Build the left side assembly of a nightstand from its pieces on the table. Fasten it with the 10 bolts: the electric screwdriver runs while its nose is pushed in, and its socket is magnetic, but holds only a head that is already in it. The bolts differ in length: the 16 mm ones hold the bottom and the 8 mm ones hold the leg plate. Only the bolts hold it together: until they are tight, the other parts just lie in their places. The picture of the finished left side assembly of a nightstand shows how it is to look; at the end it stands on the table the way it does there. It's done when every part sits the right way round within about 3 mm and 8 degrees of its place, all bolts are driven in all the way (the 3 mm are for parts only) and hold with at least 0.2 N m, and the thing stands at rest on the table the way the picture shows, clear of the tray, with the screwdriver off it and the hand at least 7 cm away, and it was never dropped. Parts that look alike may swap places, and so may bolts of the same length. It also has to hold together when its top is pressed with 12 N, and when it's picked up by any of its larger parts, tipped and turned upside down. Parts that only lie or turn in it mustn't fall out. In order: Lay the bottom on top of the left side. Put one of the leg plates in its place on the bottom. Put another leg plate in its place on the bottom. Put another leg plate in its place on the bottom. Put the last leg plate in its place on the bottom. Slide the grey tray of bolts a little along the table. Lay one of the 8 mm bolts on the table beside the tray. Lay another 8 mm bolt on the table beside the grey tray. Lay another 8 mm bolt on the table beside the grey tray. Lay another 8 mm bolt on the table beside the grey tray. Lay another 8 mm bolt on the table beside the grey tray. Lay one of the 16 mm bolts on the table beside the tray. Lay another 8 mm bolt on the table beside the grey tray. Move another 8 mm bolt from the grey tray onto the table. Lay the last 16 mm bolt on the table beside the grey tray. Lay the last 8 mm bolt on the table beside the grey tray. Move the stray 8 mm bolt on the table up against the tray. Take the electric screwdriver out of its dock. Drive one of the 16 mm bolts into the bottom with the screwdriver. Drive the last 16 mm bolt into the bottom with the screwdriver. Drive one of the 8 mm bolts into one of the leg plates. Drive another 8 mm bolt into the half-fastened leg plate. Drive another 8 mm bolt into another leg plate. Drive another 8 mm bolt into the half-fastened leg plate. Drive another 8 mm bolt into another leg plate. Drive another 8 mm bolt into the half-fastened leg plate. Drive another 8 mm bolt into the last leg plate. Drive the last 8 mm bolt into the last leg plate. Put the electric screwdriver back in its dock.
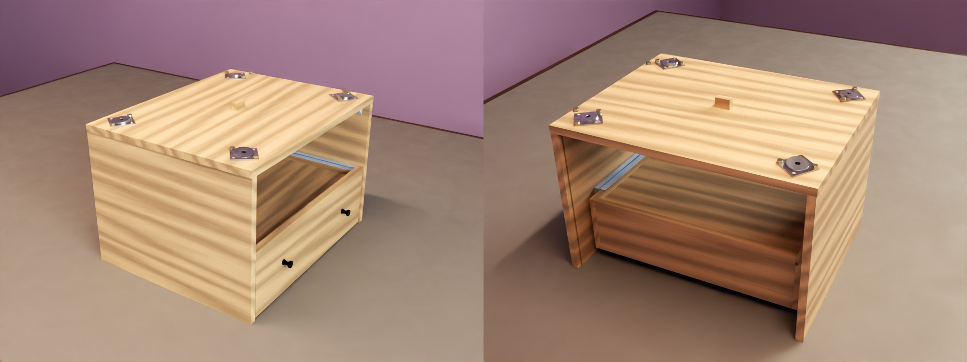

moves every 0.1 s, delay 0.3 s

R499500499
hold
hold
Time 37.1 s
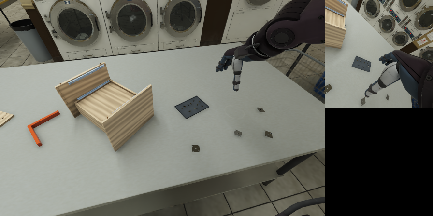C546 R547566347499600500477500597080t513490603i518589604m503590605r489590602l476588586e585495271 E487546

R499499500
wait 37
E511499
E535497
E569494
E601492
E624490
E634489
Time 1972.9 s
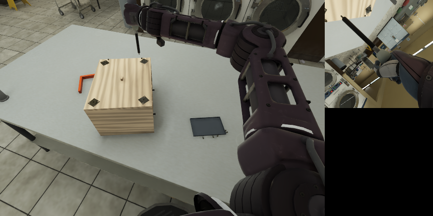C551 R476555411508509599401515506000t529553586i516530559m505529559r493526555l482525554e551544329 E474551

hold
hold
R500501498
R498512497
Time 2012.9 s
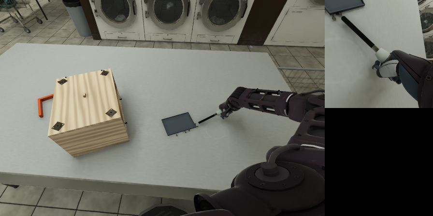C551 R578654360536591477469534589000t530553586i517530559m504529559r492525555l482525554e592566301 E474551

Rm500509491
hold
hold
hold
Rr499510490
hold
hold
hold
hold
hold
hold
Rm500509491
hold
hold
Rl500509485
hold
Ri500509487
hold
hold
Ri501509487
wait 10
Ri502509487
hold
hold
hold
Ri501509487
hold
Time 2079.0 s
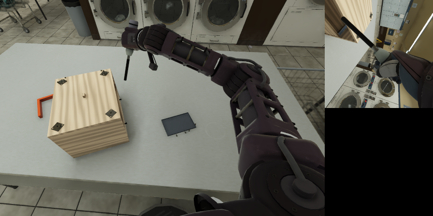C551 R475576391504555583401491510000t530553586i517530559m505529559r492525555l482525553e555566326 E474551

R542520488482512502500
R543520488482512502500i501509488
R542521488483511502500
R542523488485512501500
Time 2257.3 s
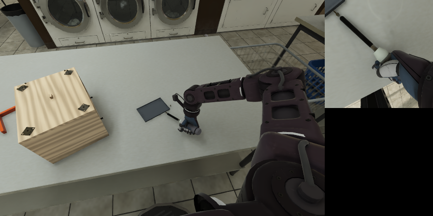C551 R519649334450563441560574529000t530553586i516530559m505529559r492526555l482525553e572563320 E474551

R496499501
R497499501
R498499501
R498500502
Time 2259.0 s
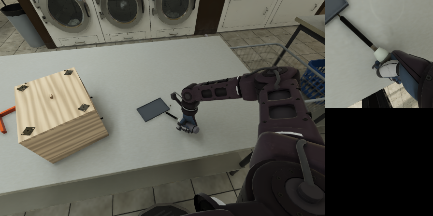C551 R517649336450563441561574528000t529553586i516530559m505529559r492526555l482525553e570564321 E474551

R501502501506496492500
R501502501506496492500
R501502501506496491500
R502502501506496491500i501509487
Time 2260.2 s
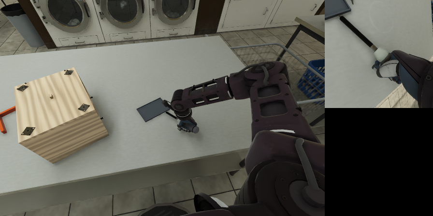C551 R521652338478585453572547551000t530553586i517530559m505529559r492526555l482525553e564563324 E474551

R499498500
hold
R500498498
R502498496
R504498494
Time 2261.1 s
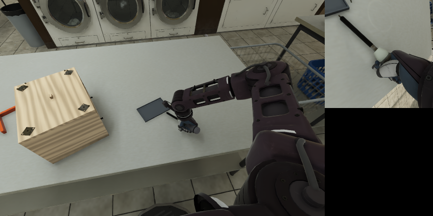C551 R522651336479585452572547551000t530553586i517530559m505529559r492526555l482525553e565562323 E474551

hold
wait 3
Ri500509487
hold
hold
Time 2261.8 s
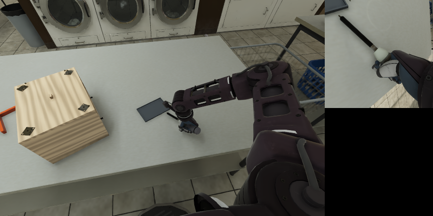C551 R522651336479585452572547551000t530553586i517530559m505529559r492526555l482525553e566562323 E474551

hold
hold
Ri501509487
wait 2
Rr500510490
hold
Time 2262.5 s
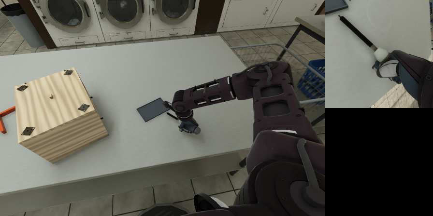C551 R522651336479585452572547551000t529553586i516530559m505529559r493526555l482525553e566562323 E474551

hold
Rr499510490
hold
hold
hold
hold
hold
Rr498510490
hold
hold
hold
hold
Ri502509487
hold
hold
hold
Rr499510490
Ri501509487
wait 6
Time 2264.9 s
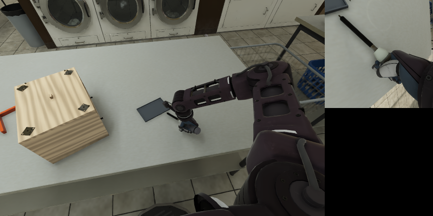C551 R522651336479585452572547551000t530553586i517530559m505529559r492525555l482525553e566562323 E474551

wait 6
Ri500509487
hold
hold
hold
hold
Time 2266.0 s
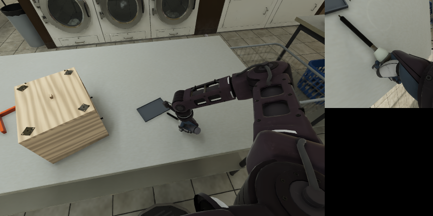C551 R522651336479585452572547551000t530553586i516530559m505529559r492525555l482525553e566562323 E474551

hold
Ri501509487
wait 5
Rm500510492
hold
hold
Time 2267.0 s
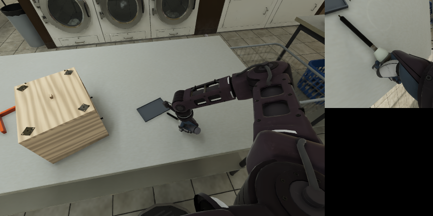C551 R522651336479585452572547551000t529553586i516530559m505529559r492525555l482525553e566562323 E474551

hold
hold
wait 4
Ri502509487m499509491
hold
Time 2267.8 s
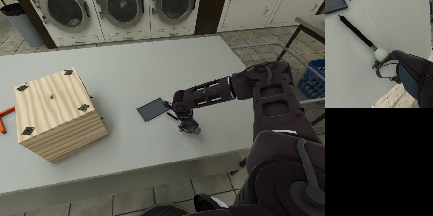C551 R522651336479585452572547551000t530553586i517530559m504529559r492526555l482525553e566562323 E474551

Rr500510490
Rm500509491
Ri501509487
Rr499510490
hold
hold
hold
hold
Rr498510490
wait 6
R501497498
R503492495i500509487r499510490
R505486493
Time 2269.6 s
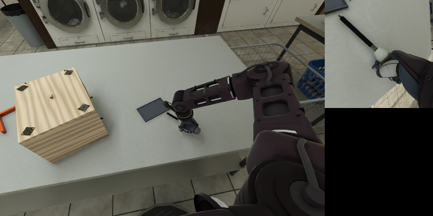C551 R522651336479585452572547551000t530553586i517530559m504529559r492525555l482525553e566562323 E474551

R506479491e513487495
R506476492502498500500
R503480495505491502500i501509487
R499486499509484504500
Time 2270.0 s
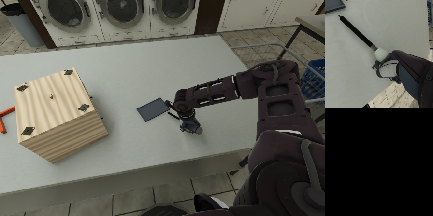C551 R524647334479585453572547551000t529553586i516530559m504529559r492525555l482525553e568561322 E474551

R496492502513478505500
R493496504515475506500
R492498504516474506500
R493498504516474506500
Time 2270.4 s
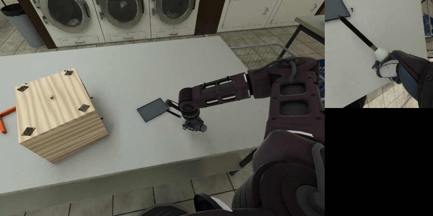C551 R525641333483589458561544566000t529553586i516530559m504529559r492525555l482525553e574556319 E474551

R493499504516474506500
R493499504516473506500e513500490
R493499504516473507500
R492499504515473507500
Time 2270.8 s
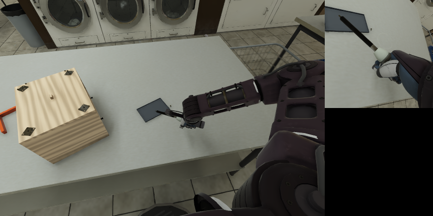C551 R522640335488595473527530592000t529553586i516530559m504529559r492525555l482525553e579557316 E474551

R491497503515474507500e515507486
R486493504515475505500
R476485504514477500500
R466478504513480496500m500509491
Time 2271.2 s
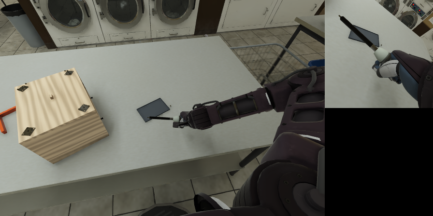C551 R519640337486598489487509599000t529553586i516530559m504529559r492525555l482525553e584557312 E474551

R459474504512482494500
R456472504511483494500i502509487
R454471505511482493500
R454471505511482493500
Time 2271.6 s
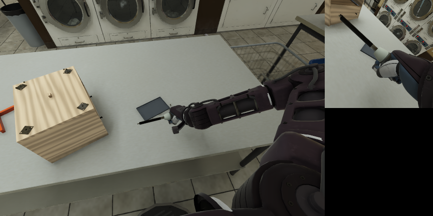C551 R508631340489599505456491589000t529553586i516530559m505529559r492525555l482525553e583556313 E474551

R454471503511482493500i501509487
R454472501512482494500
R455473501513481494500e463482515
R458474501515481494500
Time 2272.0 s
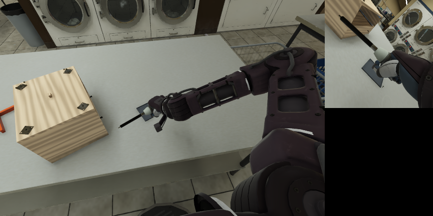C551 R489620342496598518433483572000t530553586i517530559m505529559r492525555l482525553e571552322 E474551

R462474499519482495500l501509486
R466475498522482496500
R467474498524481497500e477489504
R468476499525481497500
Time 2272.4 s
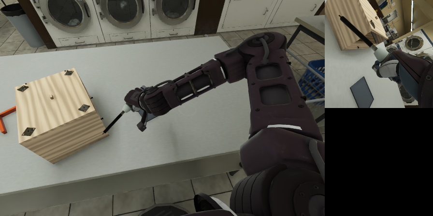C551 R472611344497593537415478547000t530553586i517530559m505529559r492525555l482525553e555547328 E474551

R467475498525480497500l500509486
R467473498524481496500
R467472497523483496500
R466471495522484496500e476481499
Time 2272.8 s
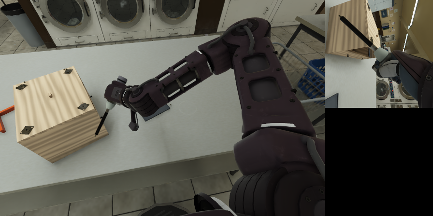C551 R458599345487574566405472513000t530553586i517530559m505529559r492525555l482525553e545541330 E474551

R467469493520487495500
R468466491519490495500
R467464489518492495500
R466463489518492494500e469469489
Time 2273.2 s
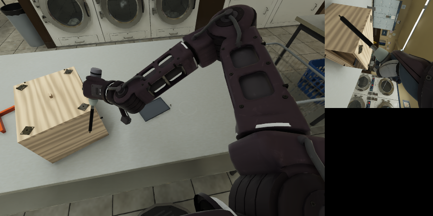C551 R443587344473551582404480481000t530553586i517530559m505529559r492525555l482525553e535536330 E474551

R467463490518492494500
R467463490518492494500
R467462490518491494500l499508486
R471466491516492495500e483483487
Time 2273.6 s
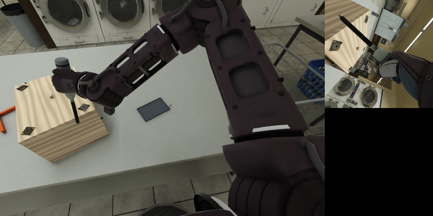C551 R429573341466530589406496466000t530553586i517530559m505529559r492525555l482525553e523526327 E474551

R484480494509496498500
R495493497
R500498499500499500500
hold
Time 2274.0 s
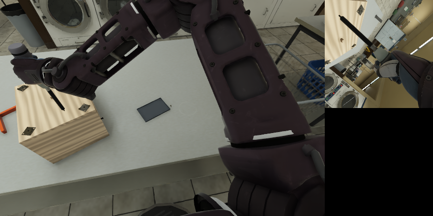C551 R416558338457510590411512456000t530553586i517530559m505529559r492525555l482525553e513516321 E474551

Ri500509487
hold
hold
Ri501509487l501509486 B500501500
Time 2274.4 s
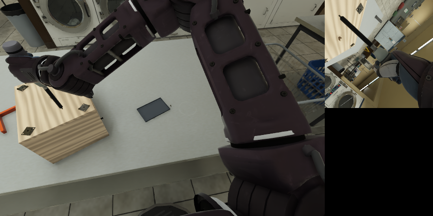C551 R416557338457510590411513456000t530553586i516530559m505529559r492525555l482525553e513515321 E474551

Rr500510491 B497509500
B493523499
B489537498
B486547498
B484552498
Rr499510490 B485551498
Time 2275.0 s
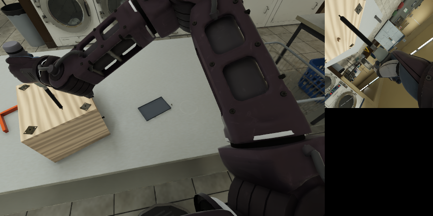C552 R416557338457510590411512456000t529553586i516530559m505529559r493526555l482525553e511515319 E474551

B487545498
Rr498510490 B490534498
B494520499
hold
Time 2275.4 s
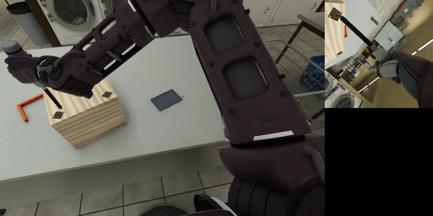C551 R416557338457509590411513456000t529553586i516530559m505529559r493526555l482525553e513515321 E474551

R505499502499500500500
Rl500509487
R499499498
hold
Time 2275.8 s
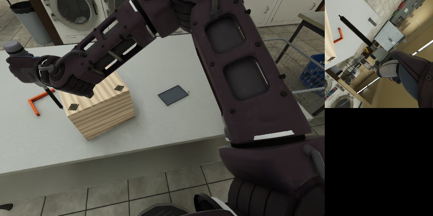C551 R416557338457510590411513456000t529553586i516530559m505529559r492525555l482525553e514515322 E474551

hold
hold
hold
Rl499508486
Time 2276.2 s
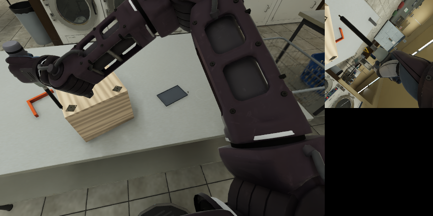C551 R416557338457510590411513456000t529553586i516530559m505529559r492525555l482525553e513515321 E474551

hold
hold
hold
R500506499i502509487e500509504
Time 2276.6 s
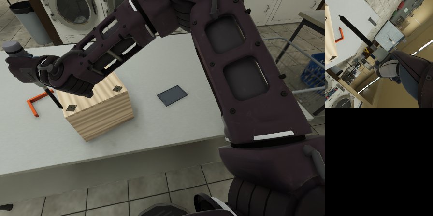C551 R416557338457510590411513456000t529553586i516530559m505529559r492525555l482525553e513515321 E474551

R500519499e500524511
R500525500
R500522500l500509486
R500514499i501509487r499510491
Rl501509486
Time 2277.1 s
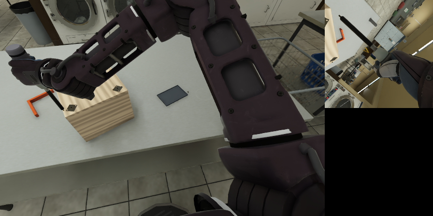C551 R416561338457510590411513456000t530553586i517530559m505529559r492525555l481525553e513520323 E474551

hold
hold
hold
hold
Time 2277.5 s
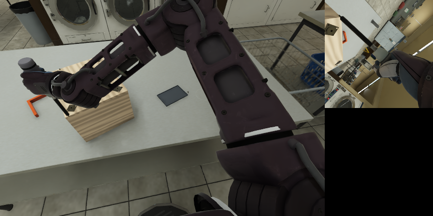C551 R416568338457510590411513456000t530553586i517530559m505529559r492526555l482525553e512526325 E474551

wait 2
Rm499509491
R500499498
hold
Rr499510490
hold
Rm500509491
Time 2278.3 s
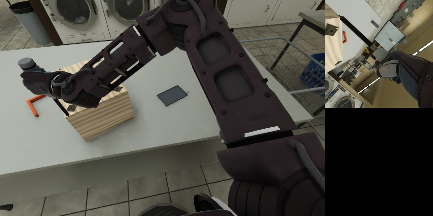C551 R416568338457510590411513456000t530553586i517530559m504529559r492526555l482525553e512526325 E474551

hold
Ri500509487
Rl500509487
R500499499
R499500505
R499502512500500499500
R499503515
R499503515i501509487
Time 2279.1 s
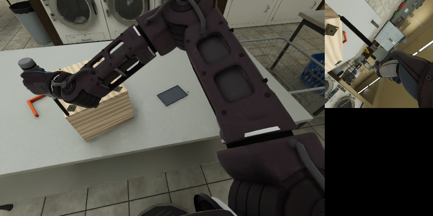C551 R416568339457510590411513456000t529553586i516530559m504529559r493526555l482525553e512526325 E474551

R499503511
R499503507l499508486
R499502502
R499500500
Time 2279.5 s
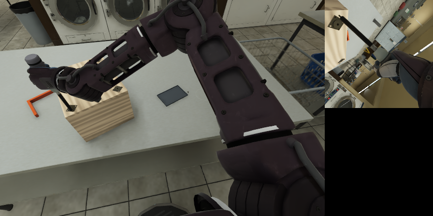C551 R416569345457510590411513456000t529553586i516530559m504529559r493526555l482525553e513528326 E474551

hold
hold
hold
Rl500509486
hold
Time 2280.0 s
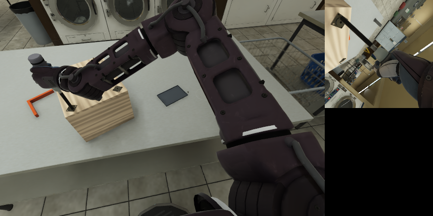C551 R415570347457510590411513456000t529553586i517530559m504529559r493525555l482525553e513530326 E474551

Rl501509486
Ri502509487
hold
R499499498
R498500498
Rm500509491
R499500498
R500500498
hold
R500500499i501509487
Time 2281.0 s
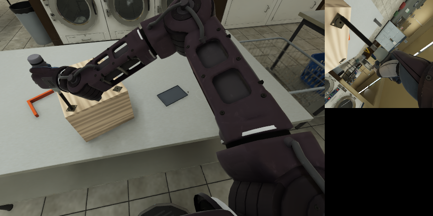C551 R415570347457510590411513456000t530553586i517530559m505529559r493525555l482525553e513530326 E474551

R499501499
hold
R500501498
R500502498
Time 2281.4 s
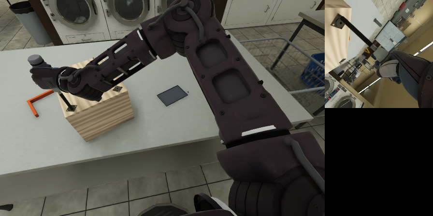C551 R415571347457510590411513456000t530553586i517530559m505529559r493525555l482525553e513530326 E474551

Rl500509486
R499501499
R500501498
R500501498
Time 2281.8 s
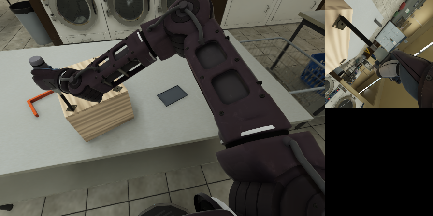C551 R415572347457510590411513456000t530553586i517530559m505529559r493525555l482525553e513531327 E474551

Ri500509486
R499499498
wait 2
R500499498
Ri501509487l499508487
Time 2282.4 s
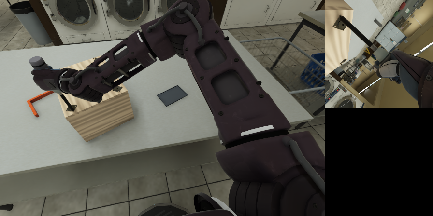C551 R415572347457510590411513456000t529553586i516530559m505529559r493525555l482525553e513531327 E474551

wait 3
R500501498
R500502498
R500503499m500510492l500509486
R499504499
Rl501509486
hold
hold
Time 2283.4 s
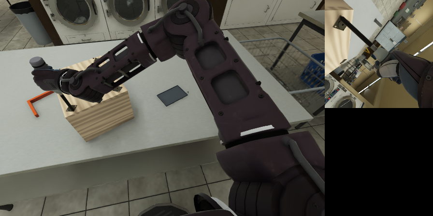C551 R415572347457510590411513456000t529553586i516530559m505529559r493525555l481525553e513532327 E474551

R499503498m500509491
Ri502509487
R499504498
hold
